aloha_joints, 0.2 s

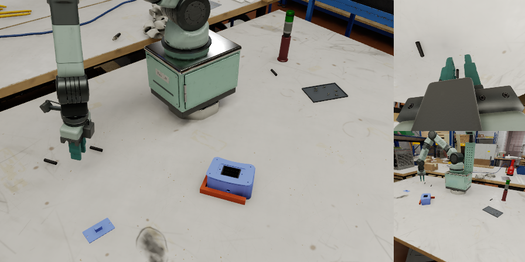R joints 99 51 27 114 -67 31 -62, 68 -477 89, -11 -10 -99, 68 -74 0, 21. Camera 875 -688 816, -59 48 -65, 63 78 0
[1.728, 0.884, 0.473, 1.991, -1.170, 0.533, -1.090, 0.23]

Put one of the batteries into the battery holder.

[1.742, 0.926, 0.407, 1.920, -1.180, 0.536, -1.019, 0.23]
